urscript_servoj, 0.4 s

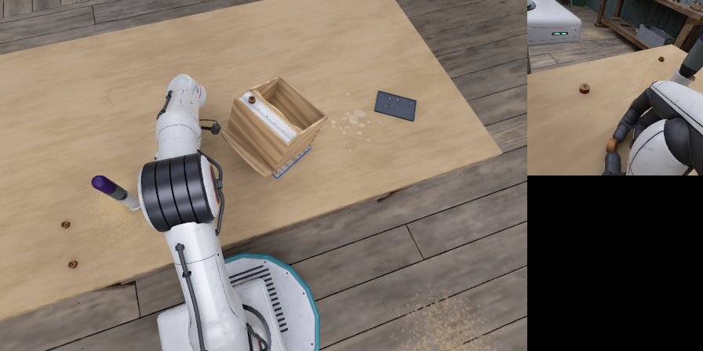R joints 5 45 83 -125 -107 87, 536 15 4, -26 -14 -96, -49 87 1, 6, tips 25 47 154, 25 85 156, 9 62 96, -14 59 85, -31 57 77. Torso joints 415. Base. Camera 196 -93 838, 32 -13 -94, -32 -95 3
servoj([0.0891, 0.7868, 1.4419, -2.1764, -1.8597, 1.5173])
rq_move(244)
set_thumb([0.025, 0.047, 0.154])
set_index([0.025, 0.085, 0.156])
set_middle([0.009, 0.062, 0.096])
set_ring([-0.014, 0.059, 0.085])
set_little([-0.031, 0.057, 0.077])
set_torso([0.415])
set_base([0.000, 0.000, 0.0000])

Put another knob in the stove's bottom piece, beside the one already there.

servoj([0.0474, 0.9427, 1.2518, -2.1170, -2.1038, 1.8201])
rq_move(248)
set_thumb([0.025, 0.048, 0.154])
set_index([0.025, 0.084, 0.156])
set_middle([0.009, 0.063, 0.096])
set_little([-0.030, 0.057, 0.077])
